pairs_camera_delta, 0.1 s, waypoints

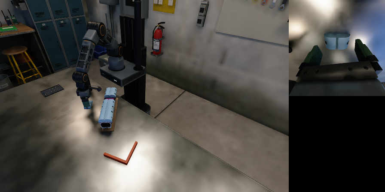R -402 31 1029, -3 79 62, 26 60 -76, 94. Base. Camera 1476, 2 -79 -62

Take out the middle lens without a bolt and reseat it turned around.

position x=+0 y=+1 z=+1 rotation rx=-0.1 ry=+3.7 rz=+3.0 | base forward=+0 left=+0 turn_left=+0.0
